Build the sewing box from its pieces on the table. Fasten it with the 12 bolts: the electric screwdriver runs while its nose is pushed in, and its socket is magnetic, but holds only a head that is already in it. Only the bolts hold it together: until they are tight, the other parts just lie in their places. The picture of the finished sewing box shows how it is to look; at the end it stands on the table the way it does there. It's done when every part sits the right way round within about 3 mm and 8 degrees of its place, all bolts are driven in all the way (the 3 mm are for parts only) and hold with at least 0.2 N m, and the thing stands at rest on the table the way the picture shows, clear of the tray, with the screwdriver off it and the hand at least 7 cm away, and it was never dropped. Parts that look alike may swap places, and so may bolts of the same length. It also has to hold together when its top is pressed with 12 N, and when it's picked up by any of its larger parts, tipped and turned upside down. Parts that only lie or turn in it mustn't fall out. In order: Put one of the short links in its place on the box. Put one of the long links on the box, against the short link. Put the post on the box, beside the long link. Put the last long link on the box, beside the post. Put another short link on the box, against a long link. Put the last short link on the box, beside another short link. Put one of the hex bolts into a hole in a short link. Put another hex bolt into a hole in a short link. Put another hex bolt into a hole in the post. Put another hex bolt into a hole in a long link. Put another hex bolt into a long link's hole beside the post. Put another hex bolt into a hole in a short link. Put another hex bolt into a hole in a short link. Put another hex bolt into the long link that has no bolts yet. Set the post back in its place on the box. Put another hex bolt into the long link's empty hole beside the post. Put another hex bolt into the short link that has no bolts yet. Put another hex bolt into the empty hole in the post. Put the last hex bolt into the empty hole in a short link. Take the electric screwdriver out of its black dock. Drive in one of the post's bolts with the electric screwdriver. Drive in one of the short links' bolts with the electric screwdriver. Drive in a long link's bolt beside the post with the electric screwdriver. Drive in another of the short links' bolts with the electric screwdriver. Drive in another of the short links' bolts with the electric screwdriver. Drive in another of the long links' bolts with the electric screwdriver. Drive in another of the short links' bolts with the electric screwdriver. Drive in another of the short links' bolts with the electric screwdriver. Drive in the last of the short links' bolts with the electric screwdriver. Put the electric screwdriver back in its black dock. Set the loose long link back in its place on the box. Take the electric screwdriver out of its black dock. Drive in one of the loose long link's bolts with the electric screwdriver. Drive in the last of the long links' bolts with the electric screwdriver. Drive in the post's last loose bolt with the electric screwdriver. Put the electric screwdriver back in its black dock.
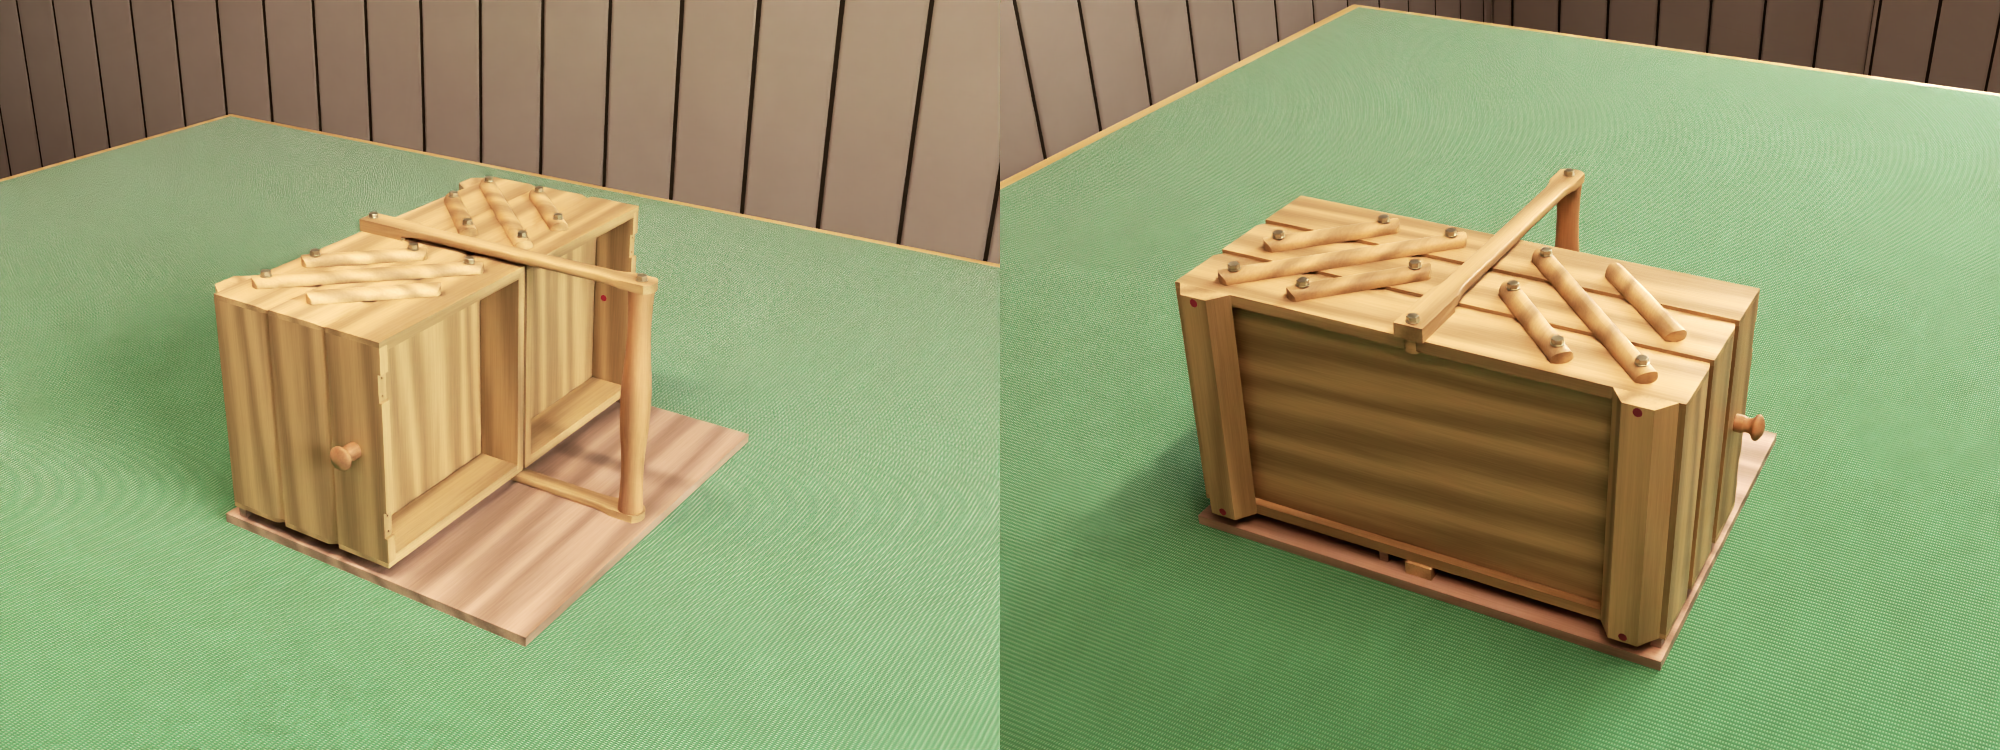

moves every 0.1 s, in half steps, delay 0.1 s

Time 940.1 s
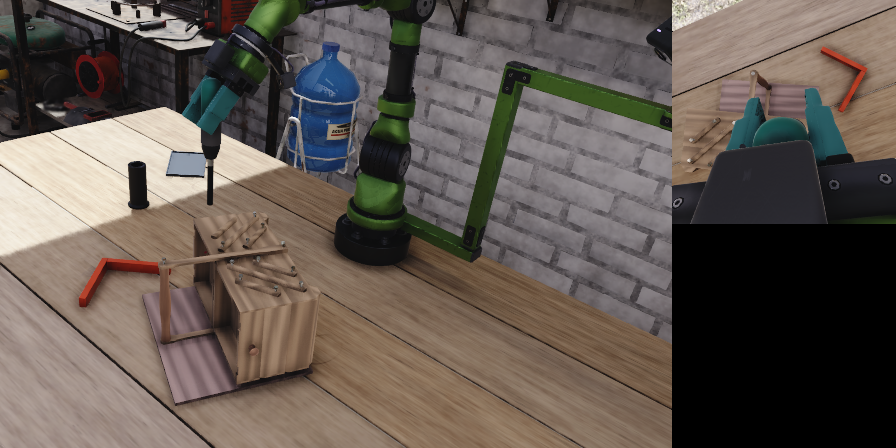C529 R457588475454579459434501575037e541544551

R532512448500478500500
R521524466498486501500
R510530484
R505528494500498500500
R502516499
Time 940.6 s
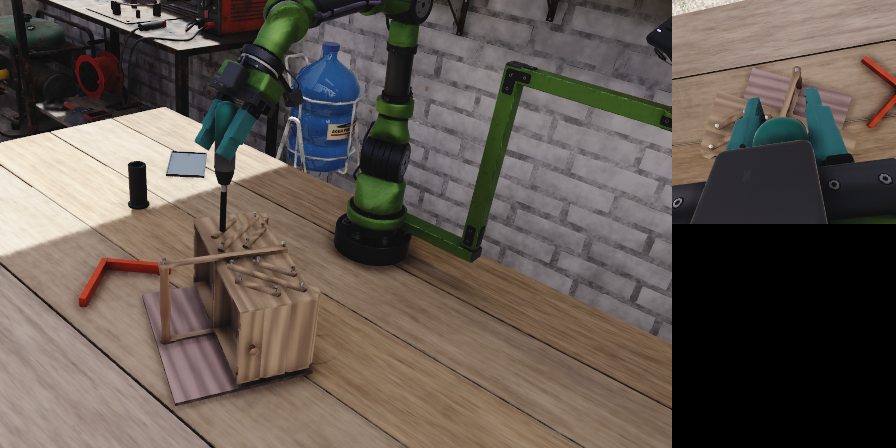C529 R465593462462578451422501563037e539544548

hold
hold
R499498503
hold
hold
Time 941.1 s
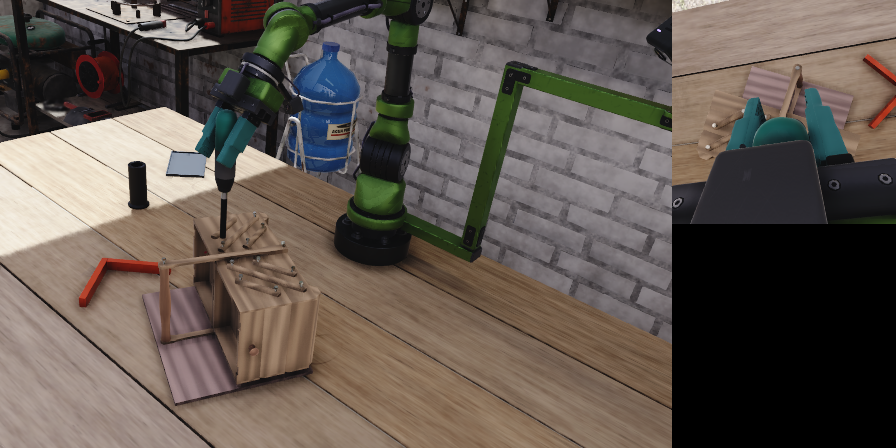C529 R465595462462579451422501563037e539544547

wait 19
R500502500
R500508500
R499508498
R499504498
hold
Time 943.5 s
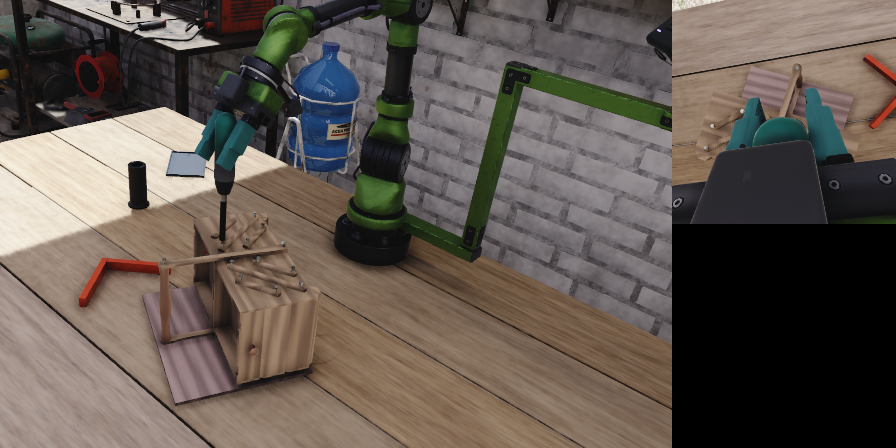C529 R465596462462579451422501563037e539544547

R502500499
R502502499
R500502500
hold
R500502500
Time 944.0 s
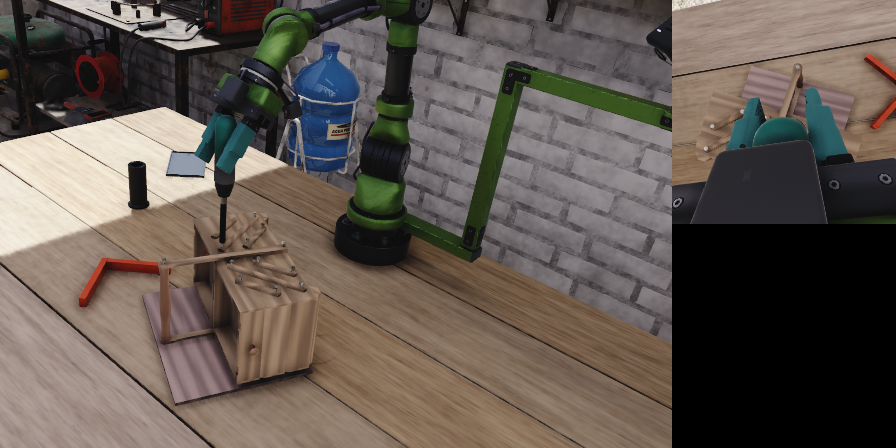C529 R465597462462579451422501563037e539544547

hold
hold
hold
hold
hold
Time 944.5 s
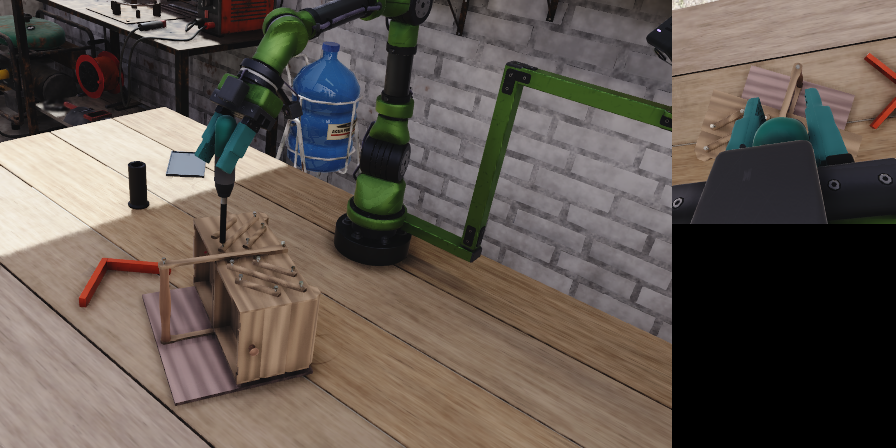C529 R465597462462579452422501563037e539544547

hold
R497500499500500500500
hold
hold
hold
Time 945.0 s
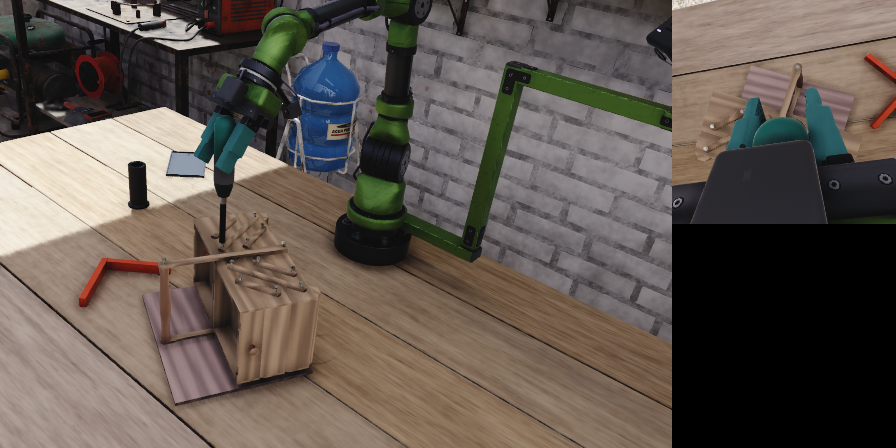C529 R465597462462579452422501563037e538544546

hold
hold
R500502500
R500504500
R500506500
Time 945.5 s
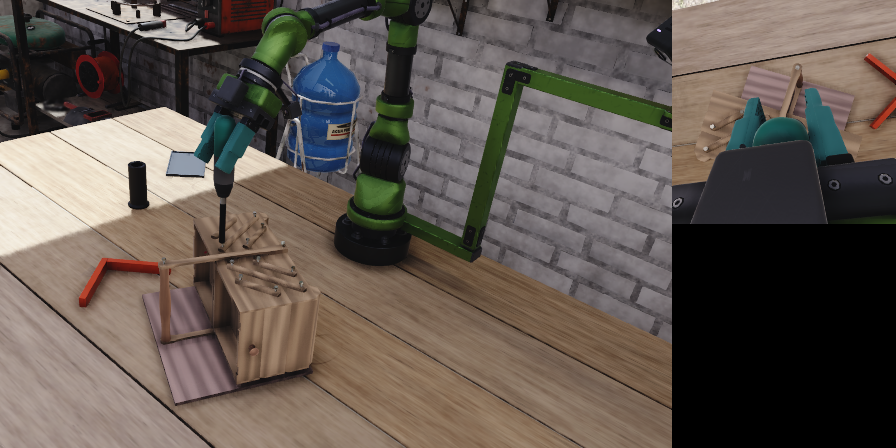C529 R465597462462579452422501563037e539544547

hold
R500506500
hold
R500506500
R500506500
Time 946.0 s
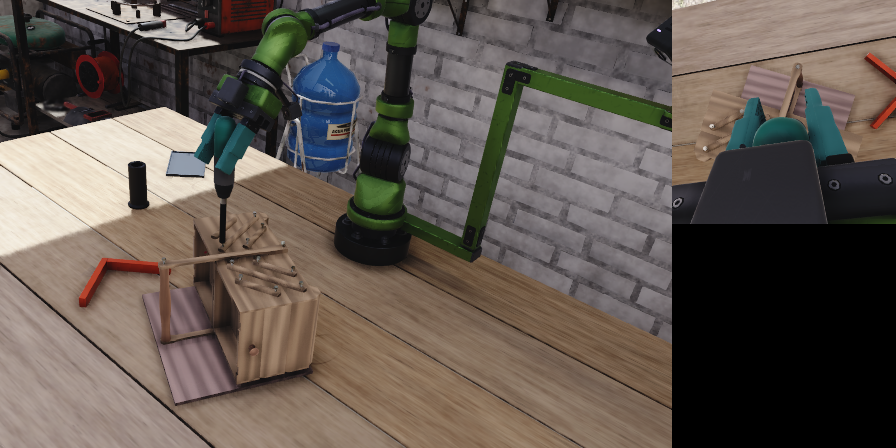C529 R465598462462579452422501563037e539544547

hold
hold
hold
hold
hold
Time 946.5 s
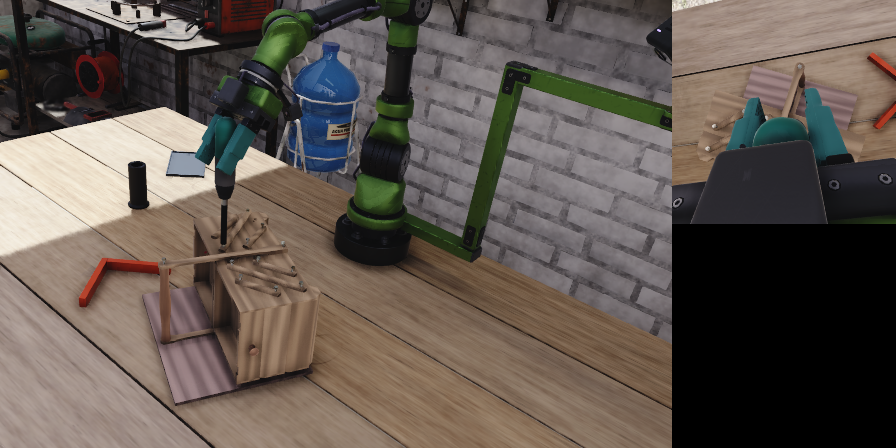C529 R465598461463579451422502563037e539544547

hold
hold
hold
hold
hold
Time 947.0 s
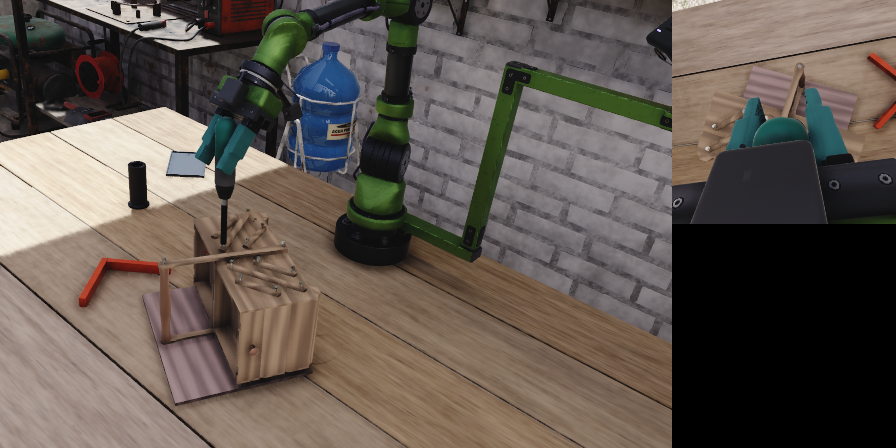C529 R465598461463579451422502563037e539544547

hold
hold
hold
hold
hold
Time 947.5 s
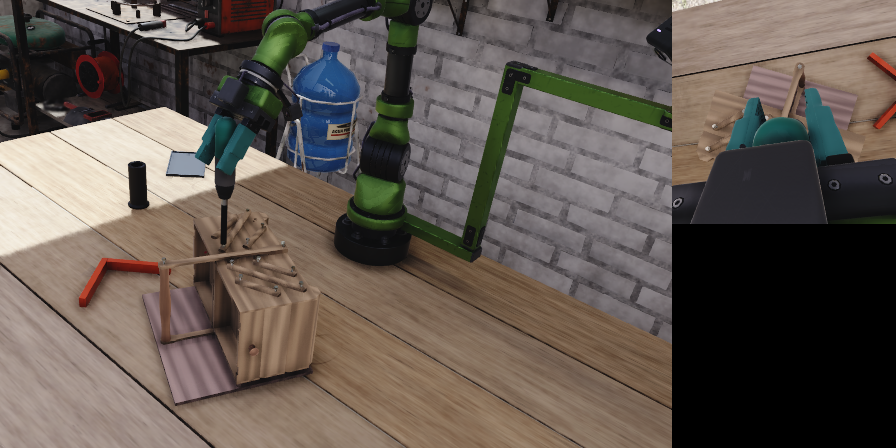C529 R465598461463579451422502563037e539544547

hold
hold
hold
R499502503
hold
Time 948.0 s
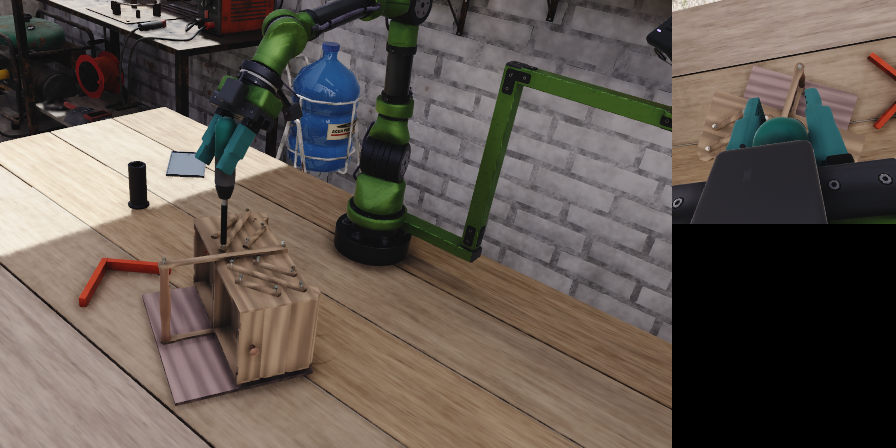C529 R465598461463579451422502563037e539544547

R497500503
hold
hold
hold
hold
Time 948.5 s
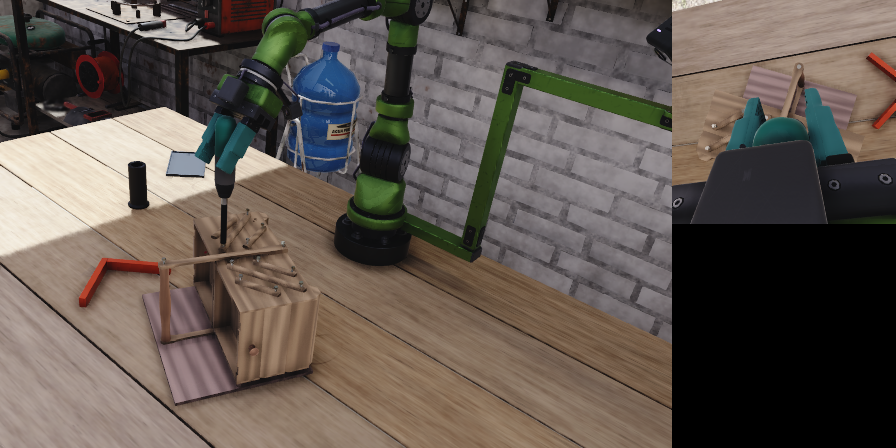C529 R465597462463579451422502563037e539544547

R498502501
hold
hold
hold
hold
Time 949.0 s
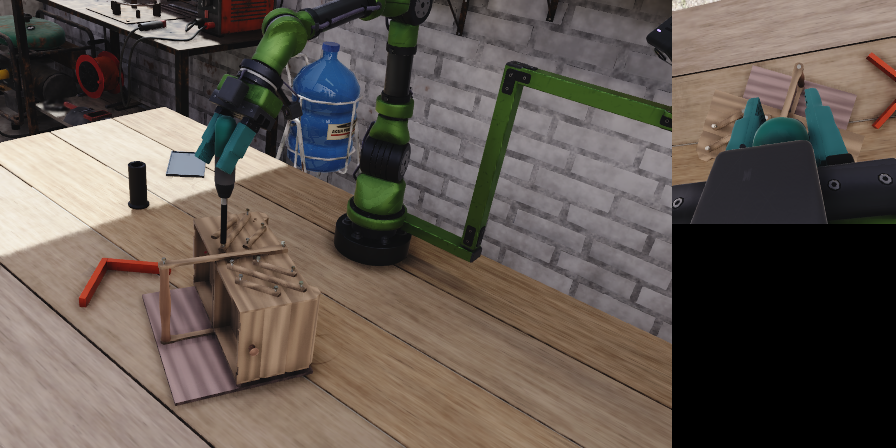C529 R465597462463579451422502563037e539544547

R500500500
R502498499
R502494499
R500490500
R499484498
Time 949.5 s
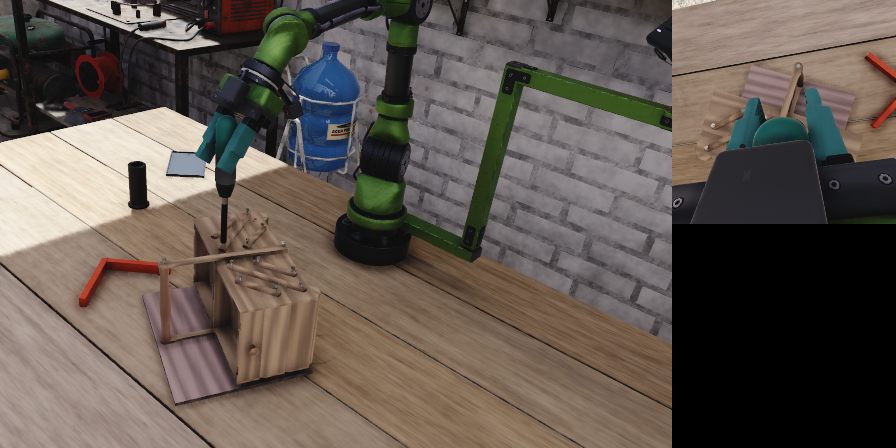C529 R465597462462579452422501563037e539544547

R500482500
R501484502
R499486503
hold
hold
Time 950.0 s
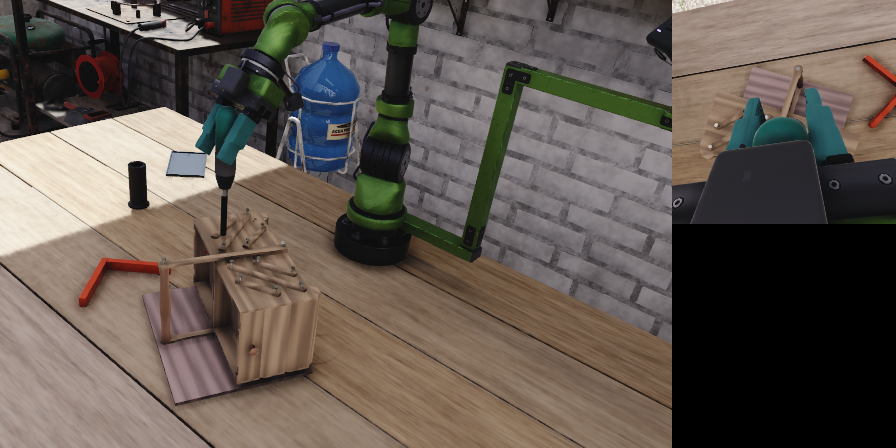C529 R465593462462579452422501563037e539544547

R500498500
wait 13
R502502499
R503508497
R503510495
R503508495
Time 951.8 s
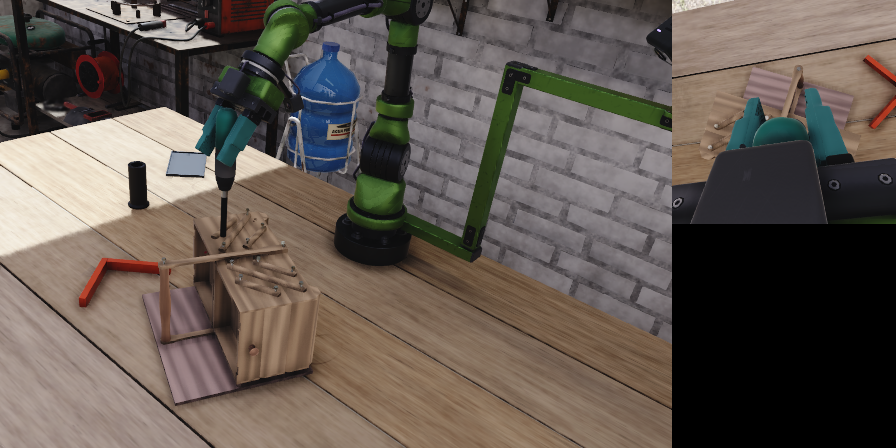C529 R465595461462579452422501563037e539544547

R501504497
hold
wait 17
R503500501
R503502501
R500504500
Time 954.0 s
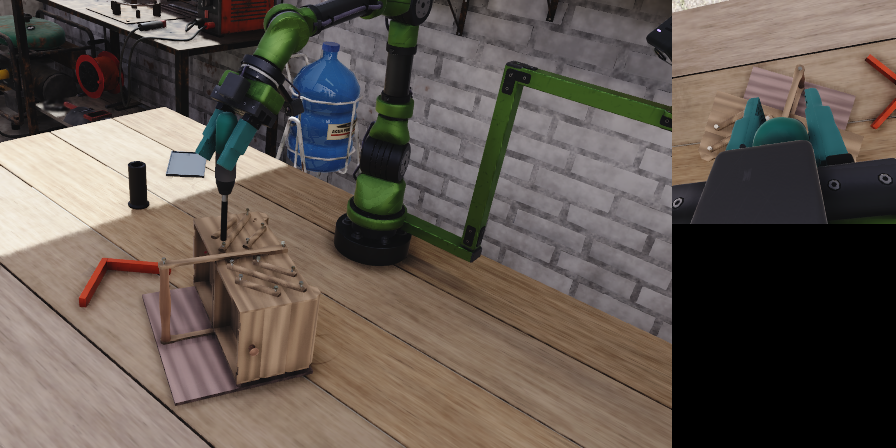C529 R465596461462579452422501563037e539544547

R500504500
R501504502
R501502502
R500502500
hold
